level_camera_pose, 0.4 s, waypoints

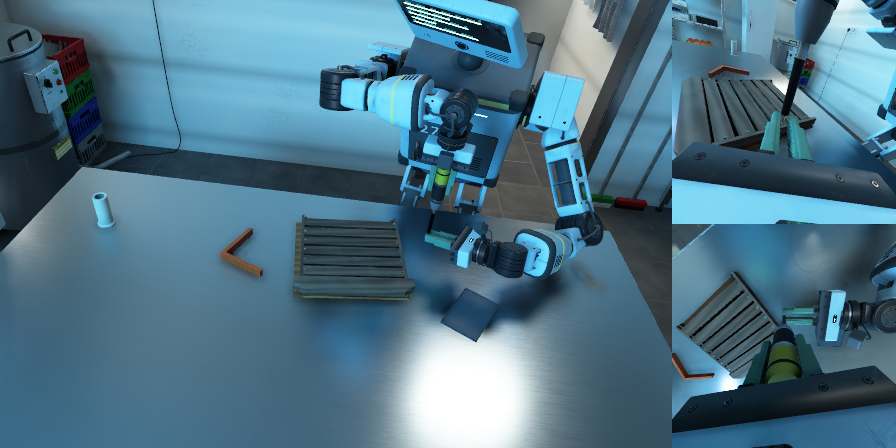R 302 669 999, 0 100 0, 93 0 -36, 32. L 310 824 996, -83 15 53, 54 0 84, 11. Base. Camera 937, 5 63 78, 100 -7 0
R576667500500600500593500464032 L578706499417515553554500584011 B500500500

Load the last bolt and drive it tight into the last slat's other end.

R569662502500600500593500464015
